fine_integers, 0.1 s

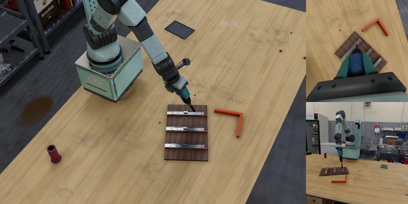R 400 -27 194, 24 27 -93, 96 -20 19, 36. Camera 917 -1001 1465, -37 53 -77, 86 51 -6
39980,-2675,19400,-23241,-19563,-5553,3577

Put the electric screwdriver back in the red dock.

38314,-5941,20811,-23324,-19635,-5191,25
